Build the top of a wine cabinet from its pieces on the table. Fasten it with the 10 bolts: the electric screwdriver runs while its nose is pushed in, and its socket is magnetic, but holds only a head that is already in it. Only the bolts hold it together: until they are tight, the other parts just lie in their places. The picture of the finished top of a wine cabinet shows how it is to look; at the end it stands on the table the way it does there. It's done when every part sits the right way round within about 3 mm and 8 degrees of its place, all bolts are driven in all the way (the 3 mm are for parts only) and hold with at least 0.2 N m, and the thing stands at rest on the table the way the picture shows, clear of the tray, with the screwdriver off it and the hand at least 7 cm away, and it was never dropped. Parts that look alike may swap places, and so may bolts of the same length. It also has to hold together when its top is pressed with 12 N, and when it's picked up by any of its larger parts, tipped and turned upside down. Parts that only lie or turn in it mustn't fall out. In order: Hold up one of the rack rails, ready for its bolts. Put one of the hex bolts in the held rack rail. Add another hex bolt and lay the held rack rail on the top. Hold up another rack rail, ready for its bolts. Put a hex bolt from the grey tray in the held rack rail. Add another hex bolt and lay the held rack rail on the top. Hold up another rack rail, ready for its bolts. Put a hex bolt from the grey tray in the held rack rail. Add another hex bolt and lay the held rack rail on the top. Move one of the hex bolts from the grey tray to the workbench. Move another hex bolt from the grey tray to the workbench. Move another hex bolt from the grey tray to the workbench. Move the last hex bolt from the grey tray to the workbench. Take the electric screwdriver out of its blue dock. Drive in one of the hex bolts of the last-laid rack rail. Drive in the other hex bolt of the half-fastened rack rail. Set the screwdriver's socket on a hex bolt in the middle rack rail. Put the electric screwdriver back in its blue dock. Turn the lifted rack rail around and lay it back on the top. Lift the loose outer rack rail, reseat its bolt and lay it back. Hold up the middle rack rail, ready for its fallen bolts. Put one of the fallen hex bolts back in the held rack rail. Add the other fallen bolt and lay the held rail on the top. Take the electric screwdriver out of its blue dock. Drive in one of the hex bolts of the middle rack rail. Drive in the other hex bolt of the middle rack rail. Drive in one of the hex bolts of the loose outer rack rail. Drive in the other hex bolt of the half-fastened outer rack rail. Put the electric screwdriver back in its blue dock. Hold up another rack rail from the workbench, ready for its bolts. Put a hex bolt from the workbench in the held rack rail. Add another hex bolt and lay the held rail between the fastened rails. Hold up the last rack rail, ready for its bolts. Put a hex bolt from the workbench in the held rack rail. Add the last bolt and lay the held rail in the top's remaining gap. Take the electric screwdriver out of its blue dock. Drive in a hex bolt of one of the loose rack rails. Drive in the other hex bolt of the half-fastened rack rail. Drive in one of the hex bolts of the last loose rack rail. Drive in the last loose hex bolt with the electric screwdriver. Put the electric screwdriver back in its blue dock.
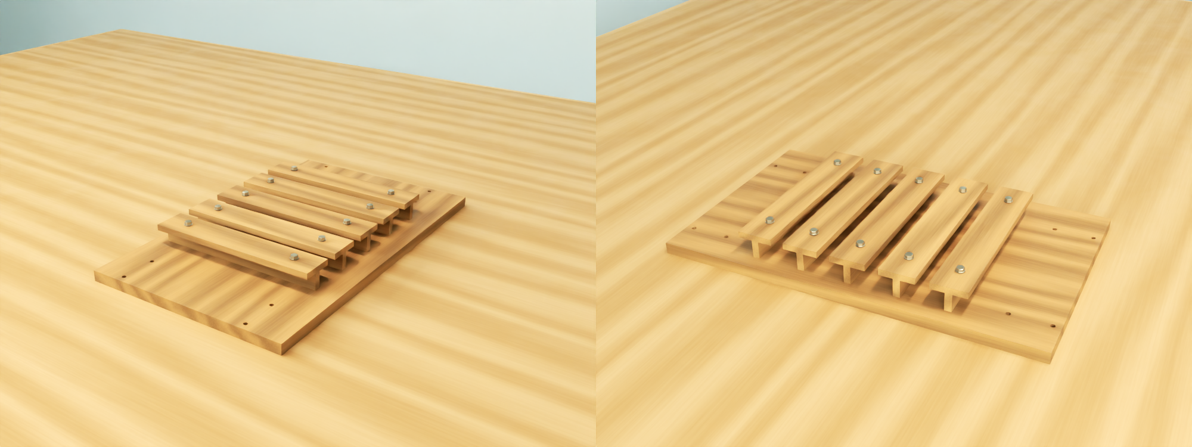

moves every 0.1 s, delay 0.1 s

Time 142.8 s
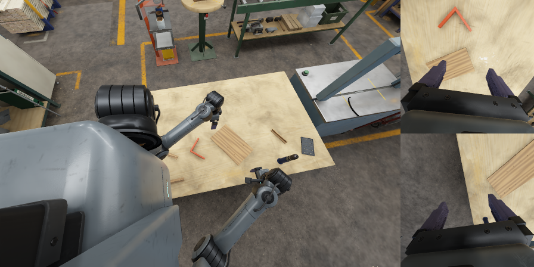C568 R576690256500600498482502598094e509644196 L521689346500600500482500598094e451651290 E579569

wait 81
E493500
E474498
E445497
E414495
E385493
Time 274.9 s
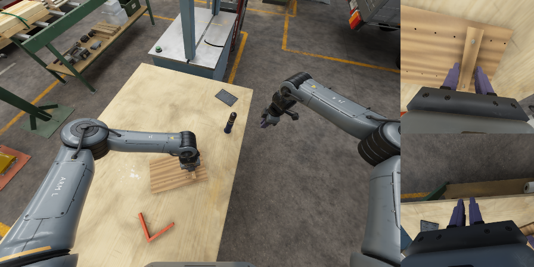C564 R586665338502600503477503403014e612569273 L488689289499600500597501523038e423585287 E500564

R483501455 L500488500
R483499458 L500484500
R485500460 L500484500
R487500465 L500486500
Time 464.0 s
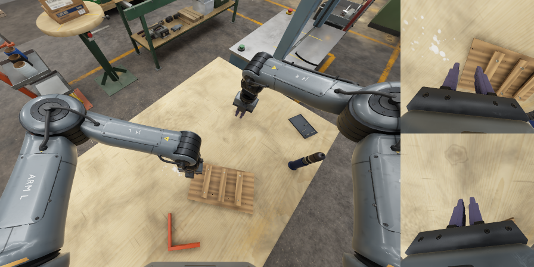C564 R550649347499600502587502450014e585554285 L491663278501600499600499491038e424565288 E500564

hold
hold
hold
hold
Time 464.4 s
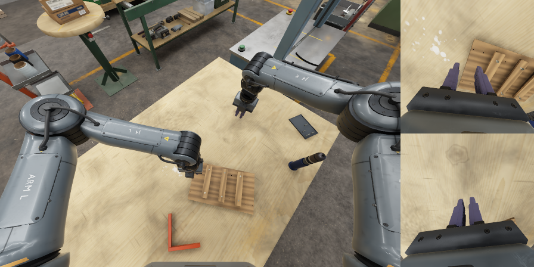C564 R551649347499600502587502450014e585554285 L491663278501600499600499491038e425565288 E500564

R500500500500500500503
R504501499
R509502499501502499500
R519504498502504498500
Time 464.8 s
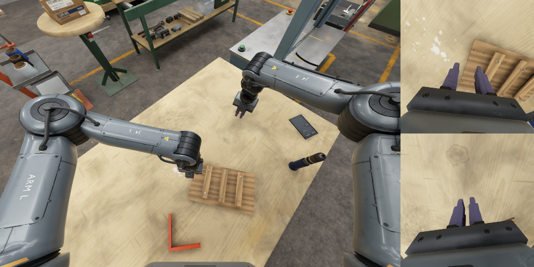C564 R552649347499600502586502450017e586554284 L491663278501600499600499491038e425565288 E500564

R530507497502505497500
R539509495503506497500
R544510494503508496500
R547510494503509496500
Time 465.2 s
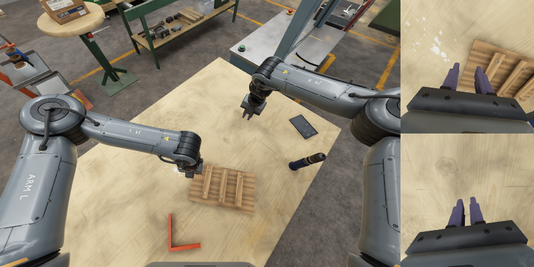C564 R566652345504600506582500442017e597555280 L491663278501600499600499491038e425565288 E500564

R547511494504508496500
R547511494504508496500e525501486
R547511494504508495500
R547510494504508495500
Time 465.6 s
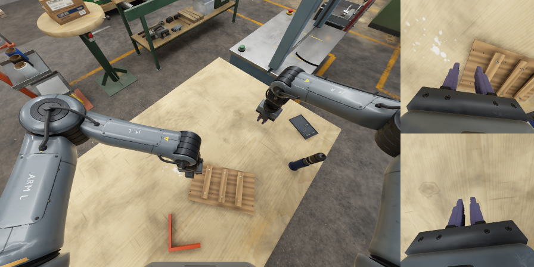C564 R587657343511599511574499432017e608556274 L491663278501600499600499491038e425565288 E500564

R547510494504508496500
R547510495504508496500e522513485
R547510494503509496500e522518485
R547510493503509496500
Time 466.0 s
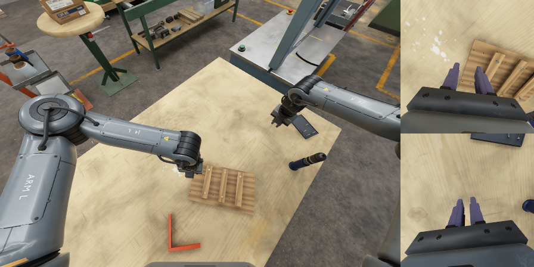C564 R608661340519597514564499423017e618561268 L491663278501600499600499491038e425564288 E500564

R548510494504508495500
R548511493504508495500
R548510494504508495500
R548510495504508495500e512513487
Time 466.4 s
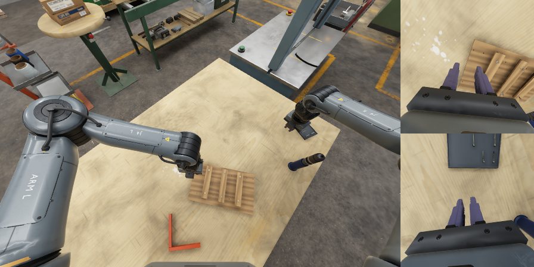C564 R630668337528595516554499416017e624567262 L491665278501600499600499491038e425566288 E500564

R547510495504508496500
R545509493504508496500
R542507494504507496500
R533507495503506497500
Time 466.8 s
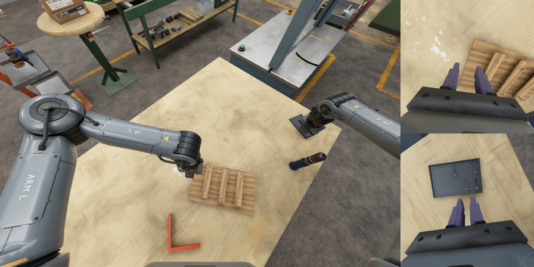C564 R650670335536592518543501410017e628570258 L491663278501600499600499491038e425564288 E500564

R523504497502504498500
R512502498501502499500
R504501499
hold
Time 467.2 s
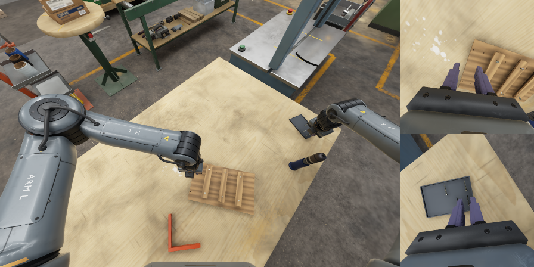C564 R659672333539590518538502408017e629571257 L491663278501600499600499491038e425565288 E500564

hold
hold
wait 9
R500503501
R499507501500499499500
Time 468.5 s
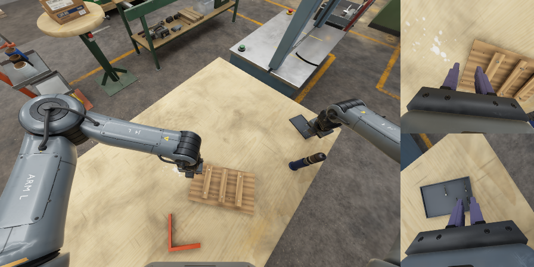C564 R659672334539590518538502408017e629572257 L491663278501600499600499491038e425565288 E500564

R499512501500498499500
R499514501500498500500
R500511501
R500506501500499500494
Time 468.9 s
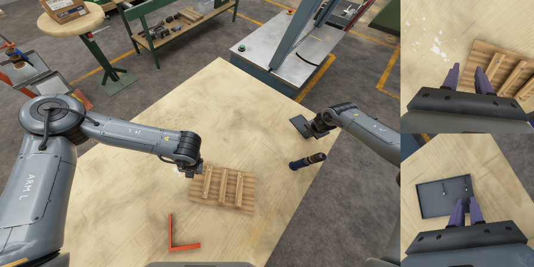C564 R659677334539590519540502409017e627574258 L491663278501600499600499491038e425565288 E500564

R500503501
R499501501
R499500501500500500504
R499500501
